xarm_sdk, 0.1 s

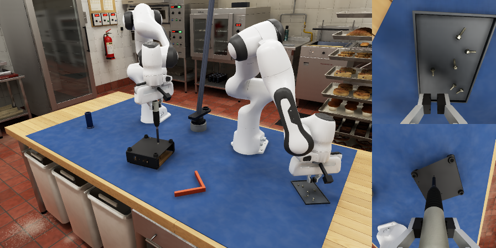R 414 47 290, 0 -1 -100, 99 -17 0, 30. L 217 730 42, 0 0 -100, 67 -74 0, 8. Camera 1257 891 717, -72 -57 -40, -61 79 -3
right.set_servo_cartesian([413.9, 47.4, 289.8, -179.9, 0.6, 80.3])
right.set_gripper_position(320)
left.set_servo_cartesian([216.6, 730.2, 42.1, -179.9, 0.0, 42.0])
left.set_gripper_position(89)

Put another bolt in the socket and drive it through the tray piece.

right.set_servo_cartesian([413.9, 47.4, 290.2, -180.0, 0.6, 80.3])
right.set_gripper_position(0)
left.set_servo_cartesian([216.5, 730.1, 42.2, -179.9, 0.0, 42.0])
left.set_gripper_position(98)
